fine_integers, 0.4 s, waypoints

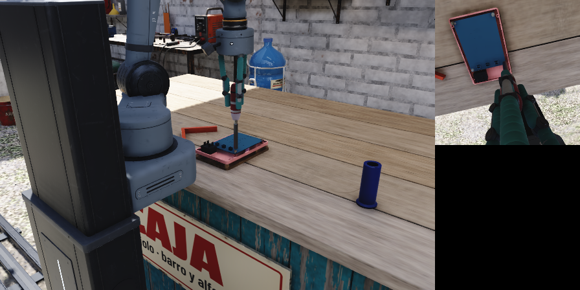R 414 41 950, 2 0 -100, 51 -86 1, 30. Base. Camera -356 -622 1242, 67 64 -38, 69 -73 -2
41442,4150,95014,30251,8361,369,2996,0,0,0

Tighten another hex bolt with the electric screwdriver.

41408,4047,94785,30269,8357,342,44,-3,47,0
